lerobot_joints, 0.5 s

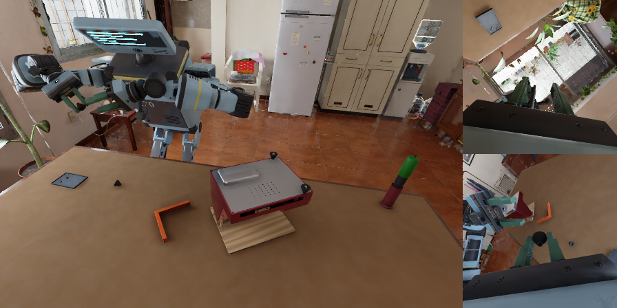R joints 123 49 -68 117 -82 53 40, 502 -61 339, 33 78 -54, 63 -60 -49, 28. L joints 123 48 -74 114 -80 33 126, 531 33 362, 35 -89 -30, 64 0 77, 46. Torso joints 350. Base. Camera 1137 600 649, -82 -15 -55, -20 98 3
{"right_j1.pos": 122.7, "right_j2.pos": 48.8, "right_j3.pos": -68.0, "right_j4.pos": 117.5, "right_j5.pos": -81.7, "right_j6.pos": 52.9, "right_j7.pos": 40.1, "right_grip.pos": 25, "left_j1.pos": 122.9, "left_j2.pos": 47.8, "left_j3.pos": -73.8, "left_j4.pos": 114.2, "left_j5.pos": -80.5, "left_j6.pos": 32.8, "left_j7.pos": 125.6, "left_grip.pos": 42, "t1.pos": 350.4, "forward.pos": 0.0, "left.pos": 0.0, "turn_left.pos": 0.0}

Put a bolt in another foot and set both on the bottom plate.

{"right_j1.pos": 116.6, "right_j2.pos": 42.9, "right_j3.pos": -68.2, "right_j4.pos": 112.1, "right_j5.pos": -88.7, "right_j6.pos": 37.5, "right_j7.pos": 39.3, "right_grip.pos": 0, "left_j1.pos": 122.6, "left_j2.pos": 47.8, "left_j3.pos": -74.0, "left_j4.pos": 114.3, "left_j5.pos": -80.6, "left_j6.pos": 32.6, "left_j7.pos": 125.5, "left_grip.pos": 42, "t1.pos": 351.9, "forward.pos": 0.0, "left.pos": 0.1, "turn_left.pos": 0.0}
